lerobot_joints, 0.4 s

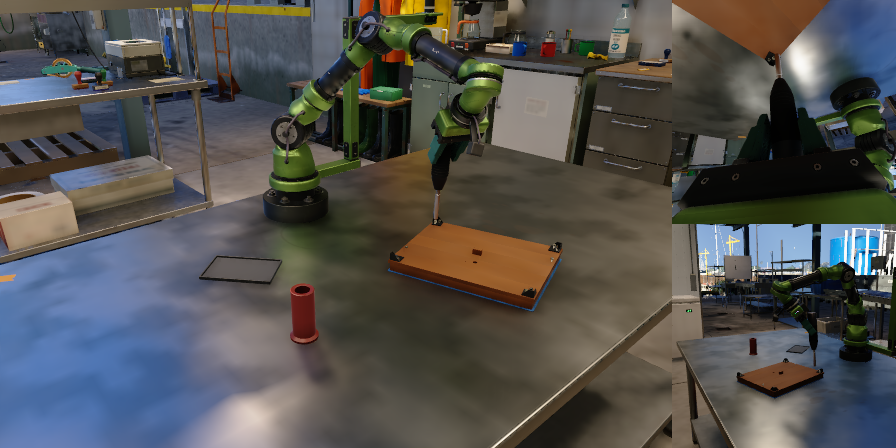R joints -36 40 -42 77 -89 -141 70, 364 138 205, -56 23 -80, -37 -93 -1, 39. Camera 1079 -730 534, -71 57 -40, 63 78 -2
{"j1.pos": -35.9, "j2.pos": 39.5, "j3.pos": -41.7, "j4.pos": 76.6, "j5.pos": -88.7, "j6.pos": -141.0, "j7.pos": 70.1, "grip.pos": 41}

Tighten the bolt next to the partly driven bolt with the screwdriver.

{"j1.pos": -23.1, "j2.pos": 44.9, "j3.pos": -26.5, "j4.pos": 67.9, "j5.pos": -77.7, "j6.pos": -154.7, "j7.pos": 85.5, "grip.pos": 32}
